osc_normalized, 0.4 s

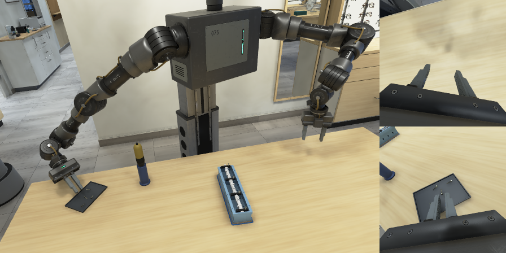R 1 -682 39, 73 25 -64, 32 -95 0, 12. L 401 267 116, 0 0 -100, 73 68 0, 60. Base. Camera 904 -646 744, -75 43 -51, 53 84 -7

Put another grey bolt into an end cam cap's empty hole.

[0.030, 0.016, -0.020, 0.003, 0.013, -0.014, 0.78, 0.000, 0.000, 0.000, 0.000, 0.000, 0.000, -0.10, 0.000, 0.000, 0.000]
